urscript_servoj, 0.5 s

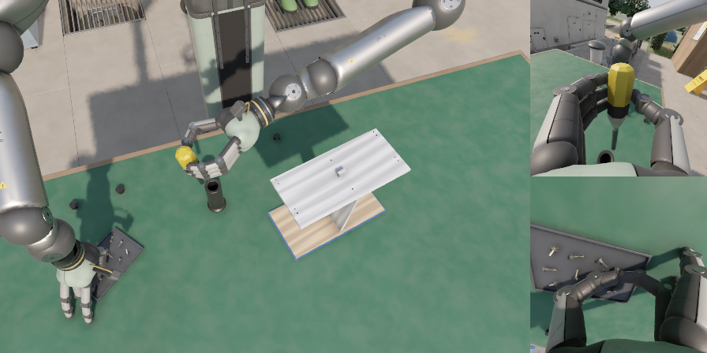R joints 58 50 -88 52 -57 -4 123, 541 -510 766, 4 -3 -100, 84 -54 5, 0, tips 0 -9 128, 23 86 141, 0 5 130, -23 86 141. L joints 54 22 -98 101 11 -8 152, 462 -231 1024, 28 -95 -16, -94 -31 15, 27, tips 0 24 145, 23 -21 147, 0 -21 147, -23 -21 147. Torso joints 835. Base. Camera 863 -233 1634, -46 18 -87, 33 94 2
servoj([1.0172, 0.8716, -1.5322, 0.9013, -1.0015, -0.0668, 2.1492]) # right
rq_move(255) # right
set_thumb([0.000, -0.009, 0.128]) # right
set_index([0.023, 0.086, 0.141]) # right
set_middle([0.000, 0.005, 0.130]) # right
set_ring([-0.023, 0.086, 0.141]) # right
servoj([0.9342, 0.3800, -1.7139, 1.7625, 0.1913, -0.1340, 2.6525]) # left
rq_move(201) # left
set_thumb([0.000, 0.024, 0.145]) # left
set_index([0.023, -0.021, 0.147]) # left
set_middle([0.000, -0.021, 0.147]) # left
set_ring([-0.023, -0.021, 0.147]) # left
set_torso([0.835])
set_base([0.000, 0.000, 0.0000])

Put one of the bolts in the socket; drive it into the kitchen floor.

servoj([1.0411, 0.9081, -1.5145, 0.9616, -1.0458, -0.0838, 2.1675]) # right
set_thumb([0.000, -0.006, 0.126]) # right
set_index([0.023, 0.078, 0.145]) # right
set_middle([0.000, 0.000, 0.127]) # right
set_ring([-0.023, 0.079, 0.145]) # right
servoj([0.9348, 0.3808, -1.7137, 1.7635, 0.1913, -0.1339, 2.6532]) # left
rq_move(231) # left
set_thumb([0.000, 0.000, 0.135]) # left
set_index([0.023, -0.007, 0.143]) # left
set_middle([0.000, -0.007, 0.142]) # left
set_ring([-0.023, -0.007, 0.142]) # left
set_base([0.000, 0.000, -0.0002])
